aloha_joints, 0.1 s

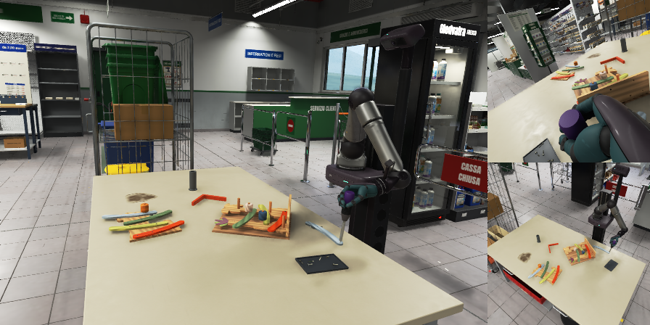R joints -51 47 27 104 87 -86 32, 411 394 171, 77 36 -52, 47 -88 9, 1, tips 17 42 122, 23 58 124, 6 58 124, -10 44 56, -22 42 51. Torso joints 643. Base. Camera 1220 1292 573, -40 -89 -22, -92 40 3
[-0.894, 0.825, 0.474, 1.807, 1.515, -1.503, 0.552, 0.01, 0.017, 0.042, 0.122, 0.023, 0.058, 0.124, 0.006, 0.058, 0.124, -0.010, 0.044, 0.056, -0.022, 0.042, 0.051, 0.643, 0.000, 0.000, 0.000]

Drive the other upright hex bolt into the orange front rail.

[-0.895, 0.831, 0.471, 1.809, 1.510, -1.500, 0.565, 0.00, 0.017, 0.049, 0.119, 0.022, 0.054, 0.124, 0.006, 0.055, 0.122, -0.010, 0.043, 0.055, -0.021, 0.042, 0.051, 0.642, 0.000, 0.000, 0.000]
